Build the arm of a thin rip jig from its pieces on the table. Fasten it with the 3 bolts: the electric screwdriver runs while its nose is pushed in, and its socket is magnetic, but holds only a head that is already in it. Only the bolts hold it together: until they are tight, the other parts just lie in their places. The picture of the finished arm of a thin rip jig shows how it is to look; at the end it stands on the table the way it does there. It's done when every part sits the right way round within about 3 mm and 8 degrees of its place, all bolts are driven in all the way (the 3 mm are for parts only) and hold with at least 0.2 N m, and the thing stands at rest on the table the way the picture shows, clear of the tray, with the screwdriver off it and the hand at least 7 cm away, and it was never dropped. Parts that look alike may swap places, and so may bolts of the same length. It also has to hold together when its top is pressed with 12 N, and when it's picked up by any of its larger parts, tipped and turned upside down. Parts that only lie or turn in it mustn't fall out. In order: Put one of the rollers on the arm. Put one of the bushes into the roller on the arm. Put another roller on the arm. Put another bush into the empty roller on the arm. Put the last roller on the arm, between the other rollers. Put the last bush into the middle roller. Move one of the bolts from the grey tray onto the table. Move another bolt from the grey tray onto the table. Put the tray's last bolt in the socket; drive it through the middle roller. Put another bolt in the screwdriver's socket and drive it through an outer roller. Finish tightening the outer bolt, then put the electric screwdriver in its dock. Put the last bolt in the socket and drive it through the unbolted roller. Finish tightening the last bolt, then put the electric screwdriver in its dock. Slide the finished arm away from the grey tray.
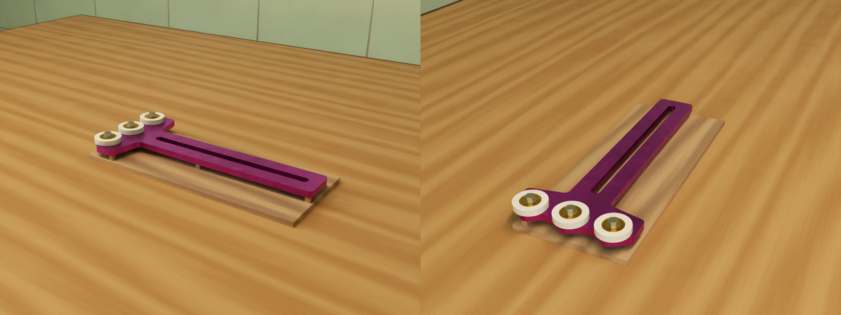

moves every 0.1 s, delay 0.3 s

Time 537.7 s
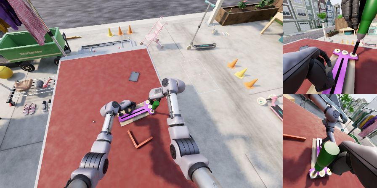C558 R519677343498600499401498515000t515548621i521553626m505546623r488543555l472540551e540628264 L483706343550586490459513410005t515468608i522439610m505456574r489460566l473462560e449640252 E500558

hold
hold
hold
hold
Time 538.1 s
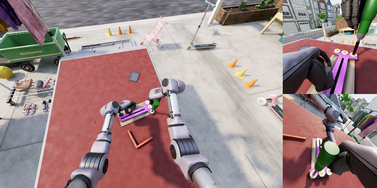C558 R519677343498600499401498515000t515548621i521553626m505546623r488543555l472540551e540628264 L483706343550586490459513410005t515468608i522439610m505456574r489460566l473462560e449640252 E500558

hold
hold
hold
hold
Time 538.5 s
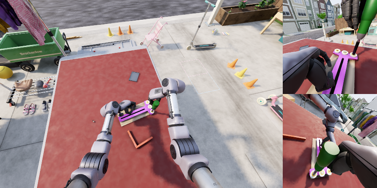C558 R519677343498600499401498515000t515548621i521553626m505546623r488543555l472540551e540628264 L483706343550586490459513410005t515468608i522439610m505456574r489460566l473462560e449640252 E500558

hold
hold
hold
hold
